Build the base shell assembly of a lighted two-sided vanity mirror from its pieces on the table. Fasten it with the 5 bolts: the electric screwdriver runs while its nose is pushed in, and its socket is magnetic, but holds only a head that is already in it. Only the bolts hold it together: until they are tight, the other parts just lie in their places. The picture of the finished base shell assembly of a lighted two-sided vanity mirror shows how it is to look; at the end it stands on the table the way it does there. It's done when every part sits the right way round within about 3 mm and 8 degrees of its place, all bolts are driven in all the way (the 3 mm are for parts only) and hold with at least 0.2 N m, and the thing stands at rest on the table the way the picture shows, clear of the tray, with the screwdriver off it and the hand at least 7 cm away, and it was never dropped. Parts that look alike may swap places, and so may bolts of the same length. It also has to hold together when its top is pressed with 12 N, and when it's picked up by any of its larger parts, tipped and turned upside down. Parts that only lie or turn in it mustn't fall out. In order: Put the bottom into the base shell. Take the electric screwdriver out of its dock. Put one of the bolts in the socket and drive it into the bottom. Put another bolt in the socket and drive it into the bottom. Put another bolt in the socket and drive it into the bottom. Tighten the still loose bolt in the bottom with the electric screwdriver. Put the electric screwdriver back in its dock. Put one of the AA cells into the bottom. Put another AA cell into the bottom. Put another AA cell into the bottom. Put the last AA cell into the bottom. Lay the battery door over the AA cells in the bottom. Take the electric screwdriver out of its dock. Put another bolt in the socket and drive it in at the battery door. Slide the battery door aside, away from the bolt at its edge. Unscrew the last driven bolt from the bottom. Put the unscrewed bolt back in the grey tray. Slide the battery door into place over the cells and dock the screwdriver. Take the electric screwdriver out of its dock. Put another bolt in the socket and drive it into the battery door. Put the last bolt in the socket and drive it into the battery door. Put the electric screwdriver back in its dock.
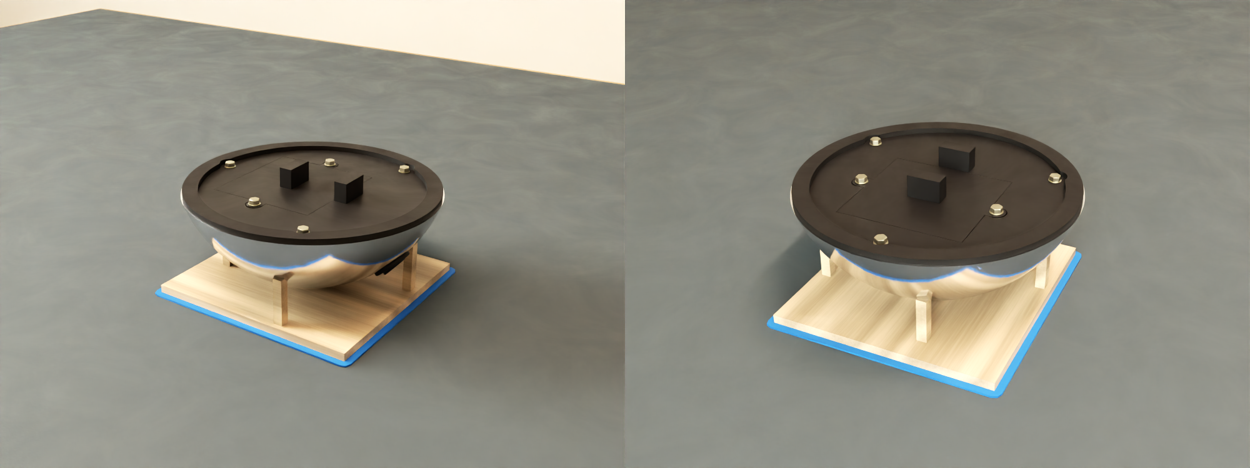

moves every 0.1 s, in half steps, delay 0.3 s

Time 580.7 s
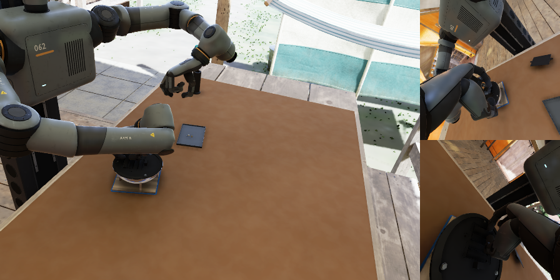C534 R447665457505597523404498527003t517531607i525555609m506545563r486543556e407604393 L485628496497596472597509521013t517475608i526433609m506456575r487460567e474585586

Rt501498500m500500506r500498508
Rm500500506r500499506
Rt500501500m500500505r500500504
R501498502m500499505r500500503
R501494508
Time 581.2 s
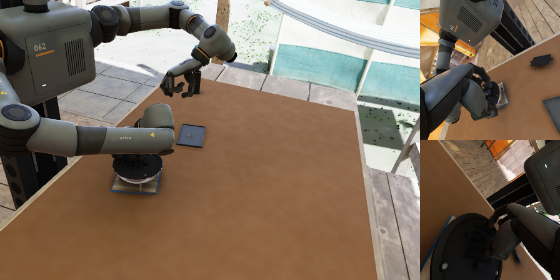C534 R447665457505597523404499527011t518527607i526565609m506545570r487540564e407604393 L485628496497596472597509521013t517475608i526433609m506456575r487460567e474585585

R501488515
R502486516
R503488516
R503492509
hold
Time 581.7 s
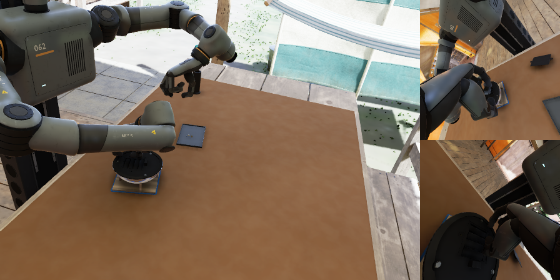C534 R447663460505597523404498527011t518527607i526565609m506543575r487540567e408604394 L485628496497596472597509521013t517475608i526433609m506456575r487460567e474585585

hold
Rt500502500i500497499
Rt500505500i500494499
hold
Ri500495500
Ri500496500
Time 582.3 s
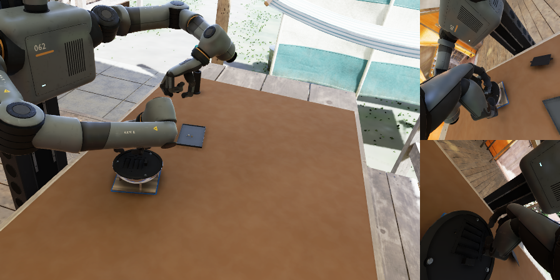C534 R447662461505597523404498527009t518528607i526564609m506543575r487540567e409603395 L485628496497596472597509521013t517475608i526433609m506456575r487460567e474585586

Ri500496500
Rt500502500i500495500
Rt500503500i500496500
Rt500504500i500495500
Rt500504500
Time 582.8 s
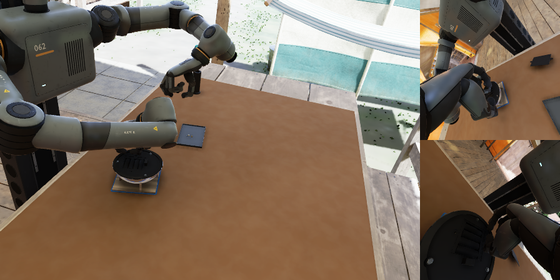C534 R447662461505597523404498527001t518532607i525556609m506543575r487540567e409603395 L485628496497596472597509521013t517475608i526433609m506456575r487460567e474585586

Rt500504500
Rt500504500
Rt500504500
Rt500504500
Rt501504497i500495497m500500499r500500499
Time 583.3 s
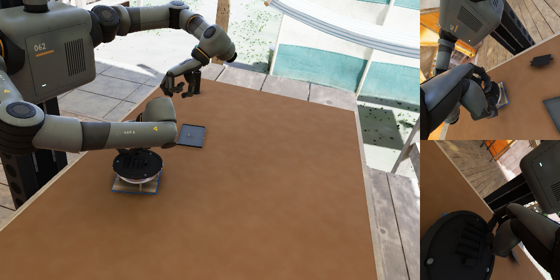C534 R447662461505597523404498527000t518537608i524551609m506543575r487540567e409603395 L485628496497596472597509521013t517475608i526433609m506456575r487460567e474585586

Rt502511493i499488492m500500497r500500497
Rt503517489i499482487
Rt504519488i499482486m500500497r500500497
Rm500500497r500500497
Rt504514493i499488491m500500497r500500497
Rt504510495i499492494m500500497r500500497
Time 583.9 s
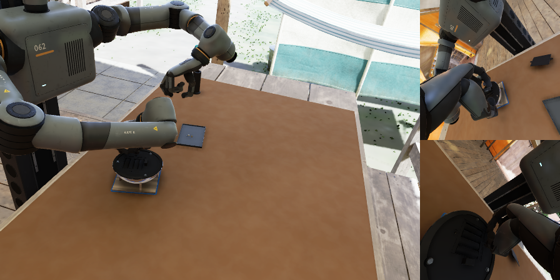C534 R447662461505597523404498527000t517541606i524549608m506544572r487540564e409603395 L485628496497596472597509521013t517475608i526433609m506456575r487460567e474585585

R503502501t504509496i499492495m500500497r500501498
R504504501t504510495i499492494
R506504500i499490493m500501499r500501499
R504502499t504509496i499492495
R501502497
